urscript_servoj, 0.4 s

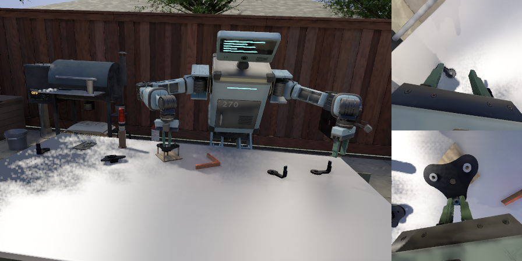R joints 94 72 -71 109 -99 88 -143, 456 -399 91, 0 0 -100, 0 100 0, 16. L joints 105 48 -70 74 78 -97 59, 600 383 135, 0 0 -100, 58 -81 0, 60. Torso joints 388. Base. Camera 1684 -258 522, -96 0 -28, -1 100 5
servoj([1.6344, 1.2494, -1.2390, 1.9100, -1.7240, 1.5388, -2.4965]) # right
rq_move(219) # right
servoj([1.8269, 0.8294, -1.2133, 1.2839, 1.3635, -1.6967, 1.0330]) # left
rq_move(115) # left
set_torso([0.388])
set_base([0.000, 0.000, 0.0000])

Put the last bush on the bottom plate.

servoj([1.6102, 1.2434, -1.2494, 1.9027, -1.7439, 1.5107, -2.4958]) # right
rq_move(232) # right
